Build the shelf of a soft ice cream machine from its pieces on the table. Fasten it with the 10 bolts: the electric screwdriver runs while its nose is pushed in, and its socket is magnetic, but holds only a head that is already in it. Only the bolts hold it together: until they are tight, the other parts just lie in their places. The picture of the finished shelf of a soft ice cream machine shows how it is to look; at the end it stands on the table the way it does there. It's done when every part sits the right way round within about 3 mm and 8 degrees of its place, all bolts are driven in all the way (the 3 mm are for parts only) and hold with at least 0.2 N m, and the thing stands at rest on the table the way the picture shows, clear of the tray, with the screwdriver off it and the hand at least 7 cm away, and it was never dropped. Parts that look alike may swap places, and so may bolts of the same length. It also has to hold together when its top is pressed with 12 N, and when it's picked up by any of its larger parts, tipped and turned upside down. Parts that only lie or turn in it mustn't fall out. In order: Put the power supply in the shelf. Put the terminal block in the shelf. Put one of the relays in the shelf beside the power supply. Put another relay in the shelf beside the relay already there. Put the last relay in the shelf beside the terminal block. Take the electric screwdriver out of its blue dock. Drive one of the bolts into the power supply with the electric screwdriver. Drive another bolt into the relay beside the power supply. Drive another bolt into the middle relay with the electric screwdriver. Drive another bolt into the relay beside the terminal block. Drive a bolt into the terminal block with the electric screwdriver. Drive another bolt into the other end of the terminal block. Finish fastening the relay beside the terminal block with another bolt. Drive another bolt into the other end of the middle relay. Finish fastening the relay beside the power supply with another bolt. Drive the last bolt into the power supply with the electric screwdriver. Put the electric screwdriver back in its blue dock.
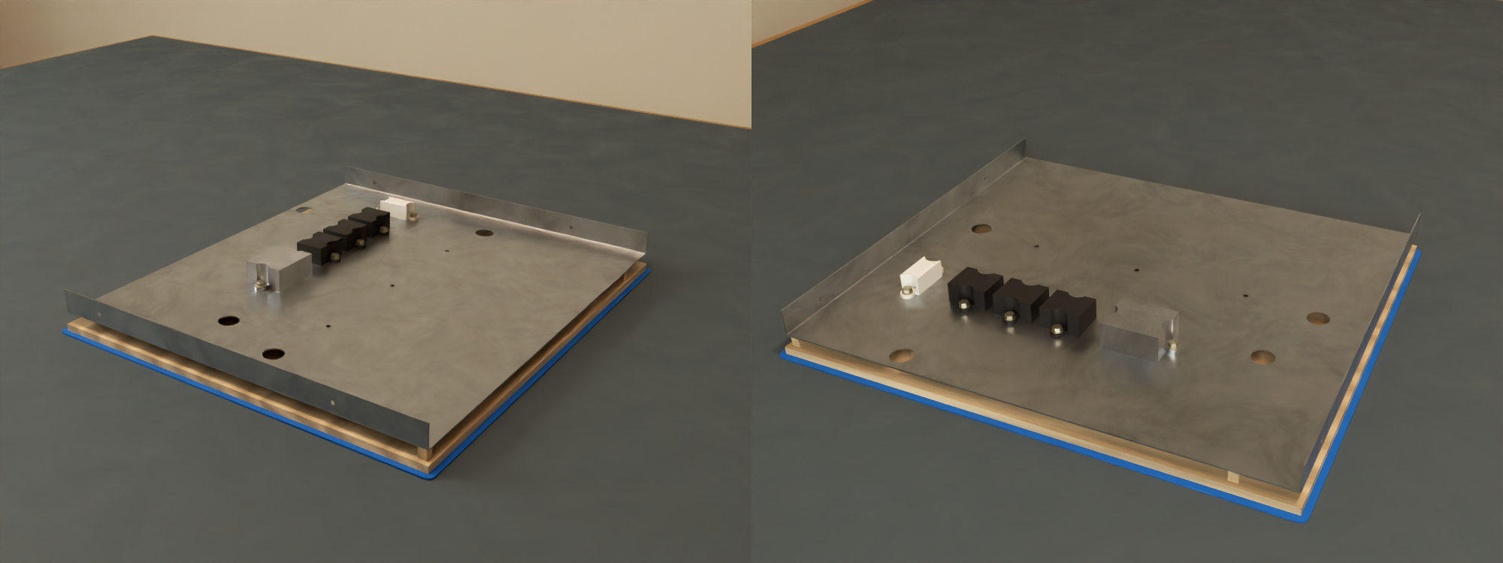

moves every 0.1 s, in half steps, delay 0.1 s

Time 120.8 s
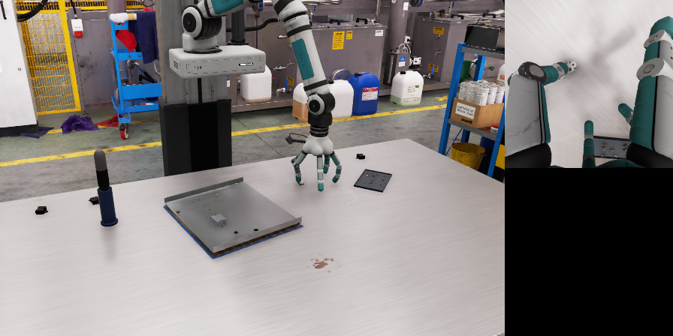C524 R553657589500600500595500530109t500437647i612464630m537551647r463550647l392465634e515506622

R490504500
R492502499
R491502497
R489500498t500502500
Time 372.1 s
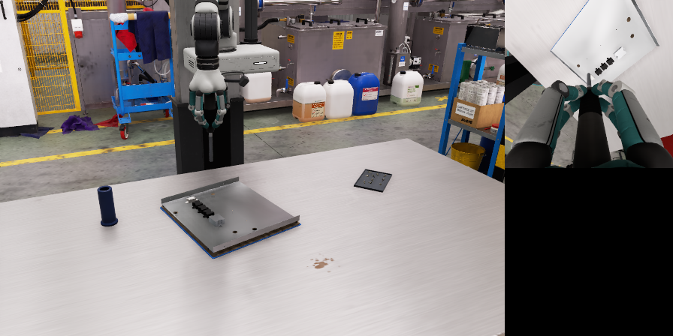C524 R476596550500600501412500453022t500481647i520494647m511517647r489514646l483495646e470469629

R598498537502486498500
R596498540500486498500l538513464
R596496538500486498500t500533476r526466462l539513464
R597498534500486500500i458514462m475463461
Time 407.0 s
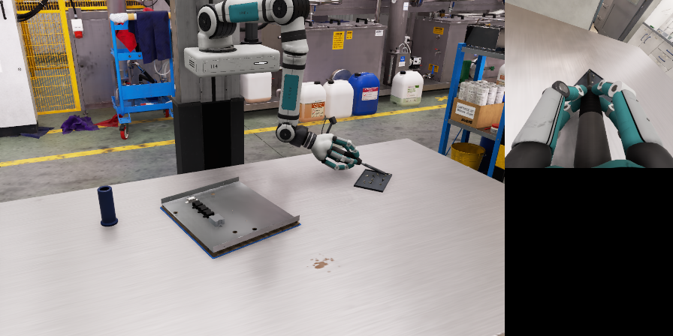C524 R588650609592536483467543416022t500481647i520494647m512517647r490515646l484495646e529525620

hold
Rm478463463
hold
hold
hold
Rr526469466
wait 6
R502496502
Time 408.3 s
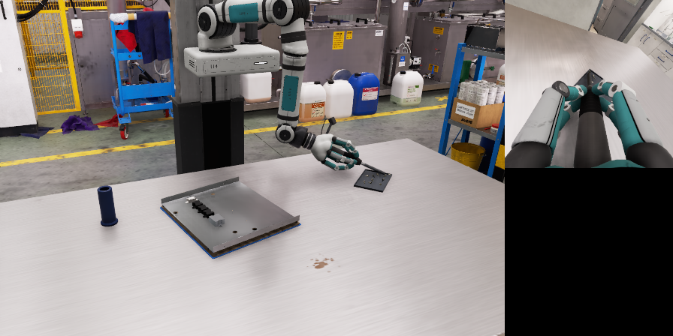C524 R588650609592535483467543416022t500481647i520494647m511517647r490515646l484495646e529526620

R506494501
R508496501t501528481
R508496501
R508496499t501528481
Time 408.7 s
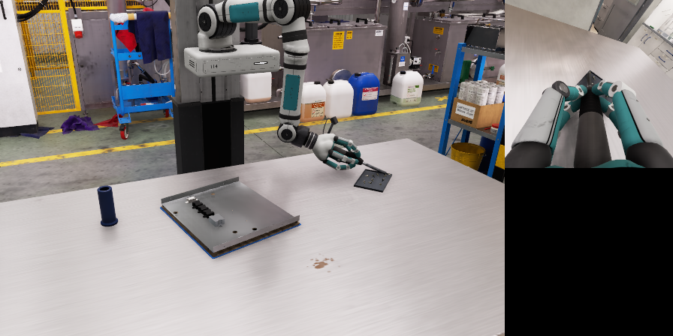C524 R589649609592536483467543416022t500481647i520494647m511517647r490515646l484495646e530525621

R508496497496498503500
R506498497487494504500
R502500500474488505500l531510476
R500500500463484507500
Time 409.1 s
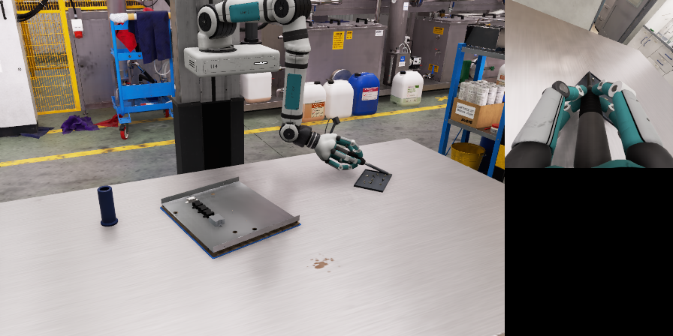C524 R591649608592536483470534411022t500482647i520494647m511517647r490515646l484495646e530525621

R500500498455480508500
R502500500451478511500
R500500500449478511500
R500498500449478509500t501527481
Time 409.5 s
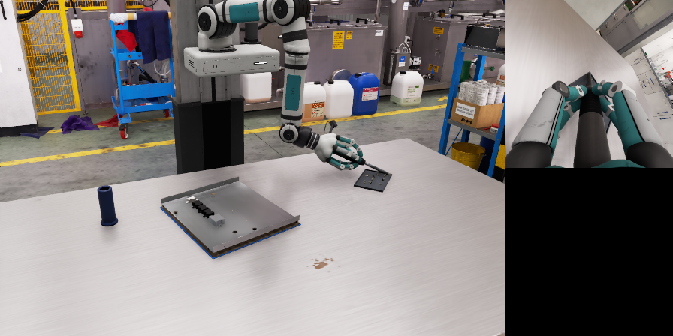C524 R591650608592536484481504402022t500482647i520494647m511517647r490515646l484495646e530525621

R500498500449478509500
R500498500451478511500
R500498502451478511500t501528481i460518464m478462462l532511475
R500498502453478510500t501528481r526468465
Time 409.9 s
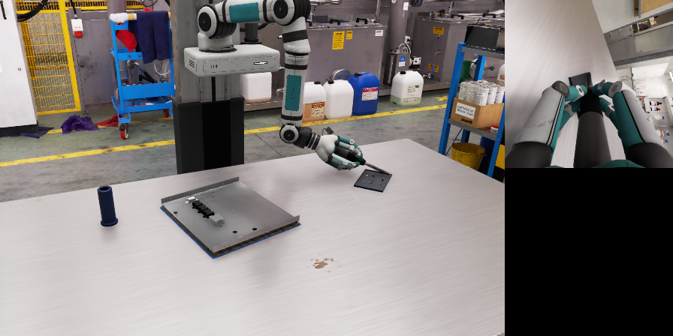C524 R591650607592536484499463407022t500482646i520494647m511517647r489515646l484495646e530525621

R500498502465482508500t501528481
R500498502494496503500t501528481i461518465
R500500502524508498500t501528481
R500498502542516495500t501528481
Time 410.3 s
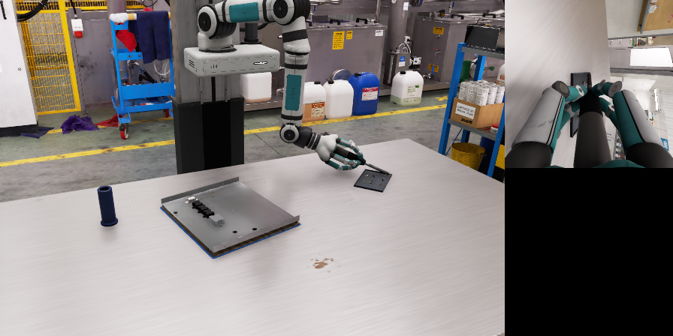C524 R591650607592537484504453412022t500482646i520494647m511517647r489515646l484495646e530525621

R500498502550518493500t501528481l531510475
R501500504552520493500t501528481
R501500504552520493500t501528481
R501498504552520493500t501528481
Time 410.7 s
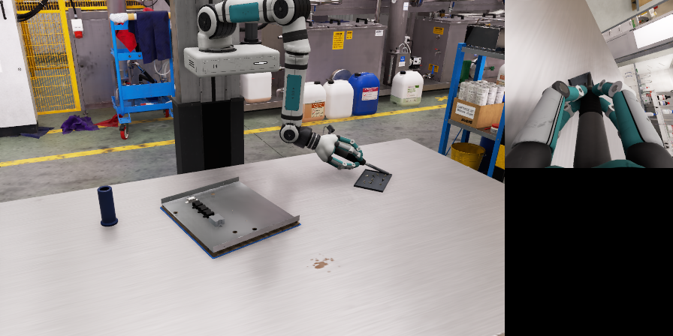C524 R591650608592536484488485402022t500482646i520494647m511517647r489515646l484495646e530525621

R500498502552520493500t501528481
R500498502554520493500t501528481
R500498502550520493500t501528481
R500498502542516495500t501528481r526469466
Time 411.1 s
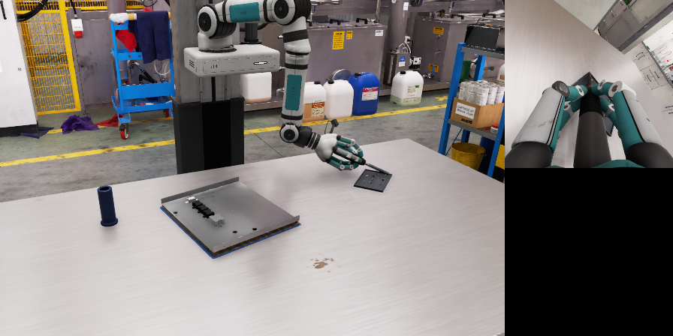C524 R591650608592536483474523406022t500482646i520494647m511517647r489515646l484495646e530525621

R500498502526510497500t501528481l531511476
R498498500498498502500t501528481
R494496501481490505500t501528481
R490492500483492505500t501528481i461517465
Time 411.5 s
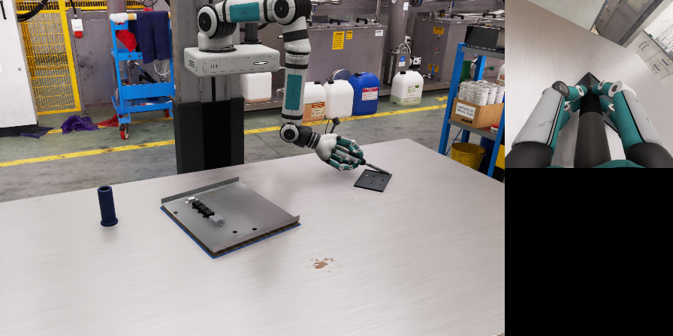C524 R591649608592536483471531410022t500482646i520494647m511517647r489515646l484495646e530525622

R484488501492496503500t501528481
R474484505t501528481
R470484505t501528481i460517464
R473486507t501528481
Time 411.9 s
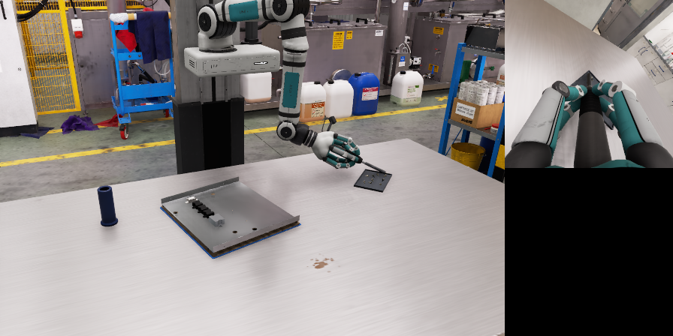C524 R587648608591537483473526407022t500482646i520494647m511517647r489515646l484495646e529523621

R481488505t501528481i461517465
R489492504t501528481
Rt501528481
Rt501528481i460517464
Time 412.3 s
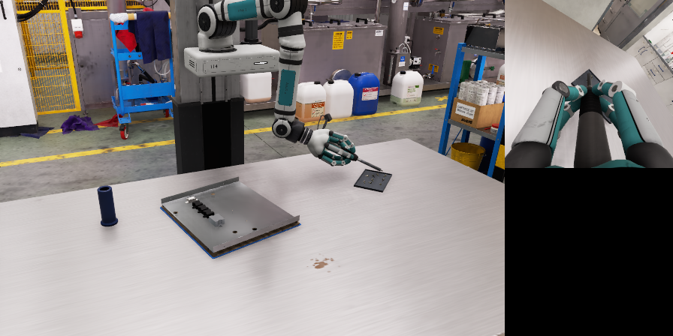C524 R584646609591537483473526407022t500482646i520494647m511517647r489515646l484495646e527521619

Rt501528481
Rt501528481i461517465
Rt501528481
Rt501528481
Rt501528481i460517464
Rt501528481
Rt501528481i461517465
Rt501528481
Rt501528482
Rt501528481i460517464
Rt501528481
Rt501528481i461517465l530511476
Rt501527481
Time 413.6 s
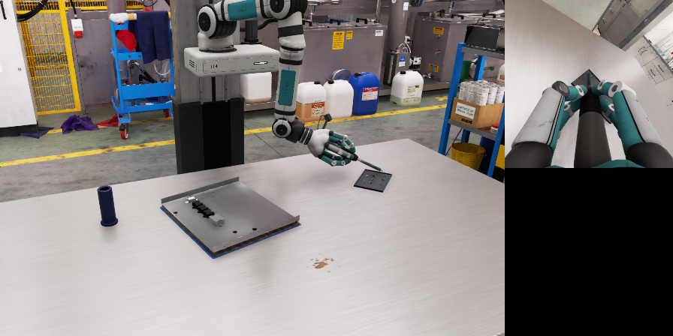C524 R584646609591537483473526407022t500482647i520494647m511517647r489515646l484495646e527521619

Rt501527482i461517466l530511477
Rt501528481i461517464
Rt501528481l530511476
Rt501528481i461517465
Rt501528481
Rt501528481
Rt501527481
Rt501527481
Rt501528481
Rt501528481i460517463l531511476
Rt501528481m478462461r527469465
Rt501528481i460517464
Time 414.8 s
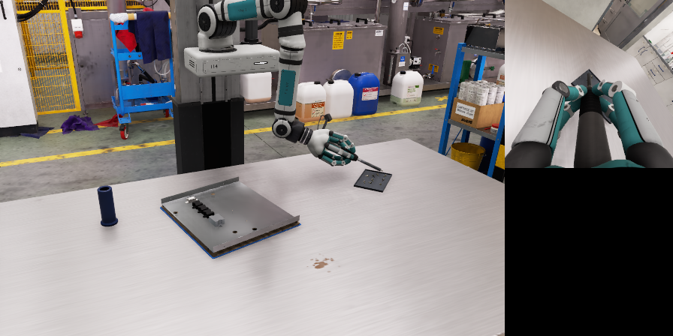C524 R584646609591537483473526407022t500482646i520494647m511517647r489515646l484495646e527521619

Rt501528481i461517465m478462462
Rt501528481
R494490499498500500500t501528481r526469466
R485478497495500505500t501528482
R472462489488502514500t501528482l530511477
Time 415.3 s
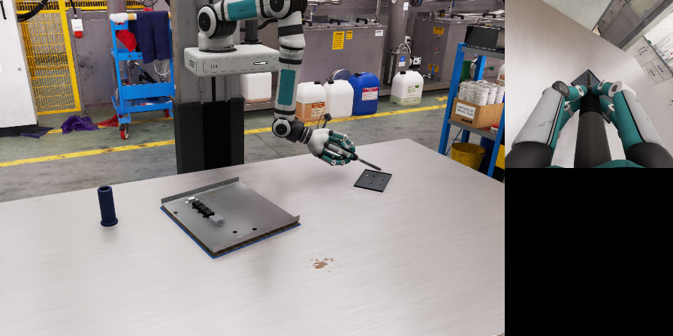C524 R584645609591537483473525407022t500482646i520494647m511517647r489515646l484495646e527520619

R453444478482504525500t501528482
R436434471478504534500t501527482i461517466
R423434465473504541500t501527482i462517466m479462463r526470467l529511477
R420440459473502545500t501527482i462517467l529511478
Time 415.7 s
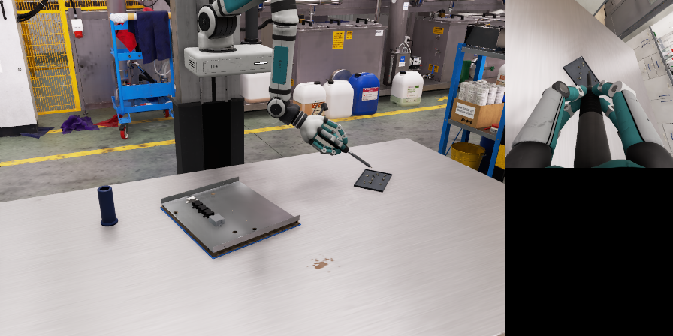C524 R570633603579555473467501406022t500481647i520494647m511517647r489515646l484495646e517497623

R419446453474502547500t501527482m479463464r526470468
R420452447478500547500t501527482
R419460443482500546500t501527482
R420466439486500545500t501526482
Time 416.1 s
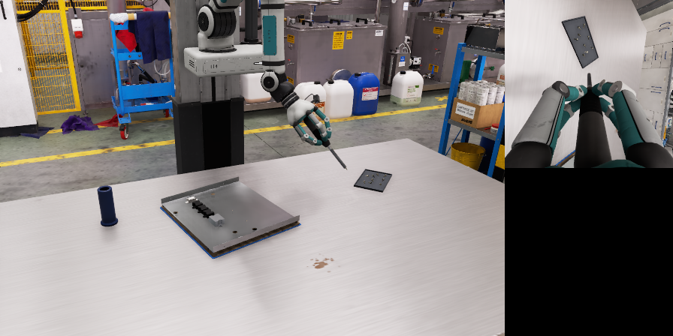C524 R555624593560571464470478407022t500482647i520494647m511517647r489515646l484495646e508482630

R422472439491502542500t501526482
R422474437497504539500t501526482
R419476435502508534500t501527482i461517465m479462463r526470467
R419476431507514529500t501527482
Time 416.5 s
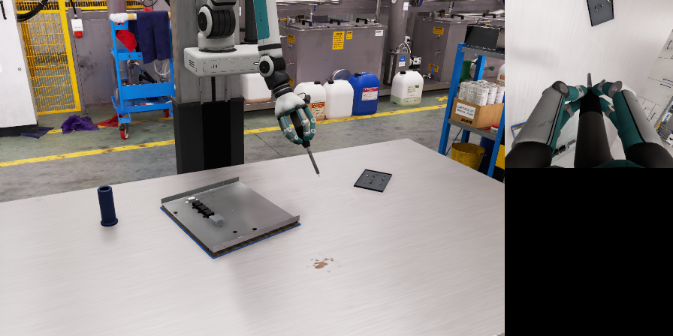C524 R536619578534585460477466409022t500482647i520494647m511517647r489515646l484495646e495471635

R420476429512518524500t501527481l530511477
R420480429514520520500t501527482i461517466
R418482425515522518500t501527482
R417484419517520517500t501527482
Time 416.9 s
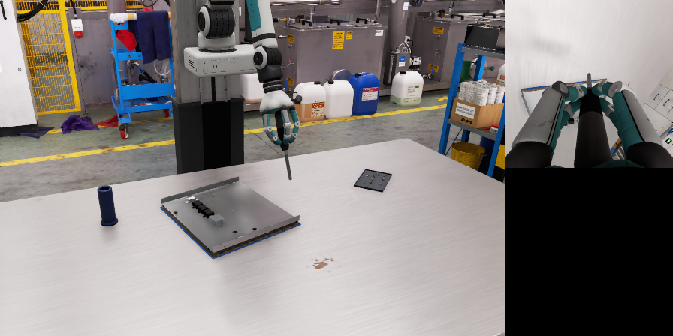C524 R521616566517592464471470409022t500482647i520494647m511517647r489515646l484495646e490470634

R420486415517518515500t501527482l529511478
R420494417517514515500t501527482
R421500419517510513500t501527482
R419502423518508509500t501527482
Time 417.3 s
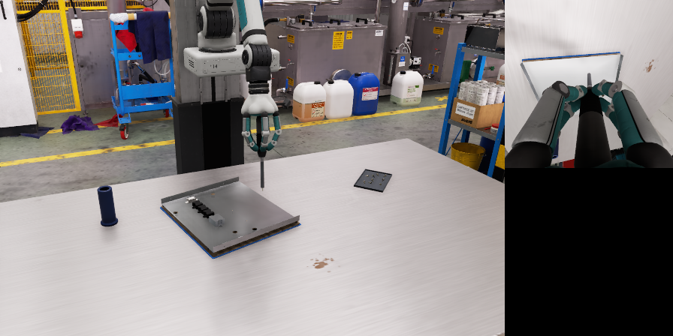C524 R502615547502597477464479409022t500482647i520494647m511517647r489515646l484495646e483476624

R420502425517506507500t501527482
R420502429517502503500t501527482
R421502431516502499500t501527482
R422508437516502497500t501527482i462517466
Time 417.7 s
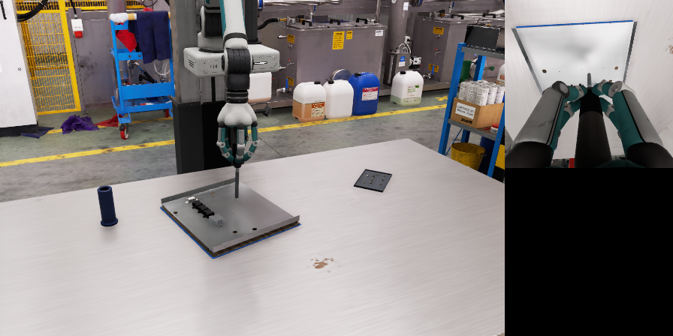C524 R487616533499599489462490408022t500482647i520494647m511517647r489515646l484495646e478483615

R425520444514500498500t501527482
R440526458509500496500t501527482
R461522474506500497500t501527482
R479512487502500498500t501527482
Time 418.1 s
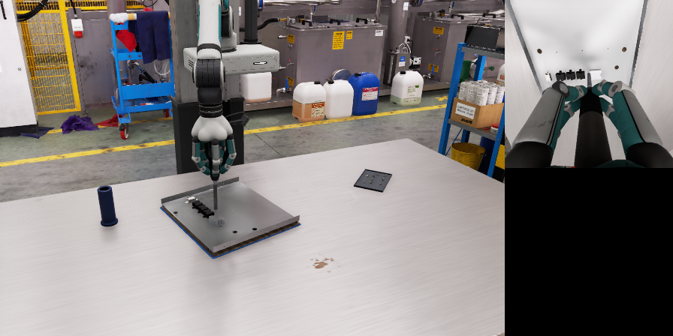C524 R473621522502600499461500408022t500482647i520494647m511517647r489515646l484495646e470496605

R493502497t501527482
Rt501527482
Rt501527482
Rt501527482
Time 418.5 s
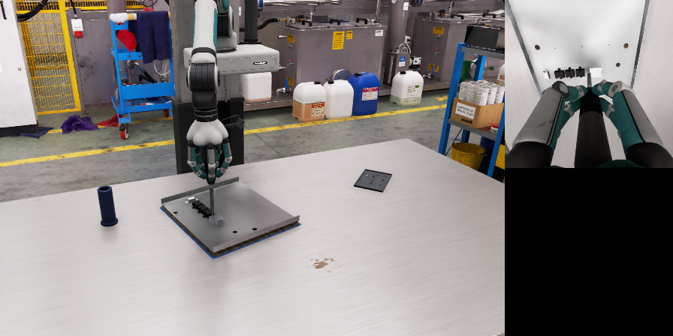C524 R472622521503600499461500408022t500482647i520494647m511517647r489515646l484495646e468498604

Rt501527482
Rt501527482
Rt501527482
Rt501527482
Rt501527482
Rt501527482
Rt501527482
Rt501527482
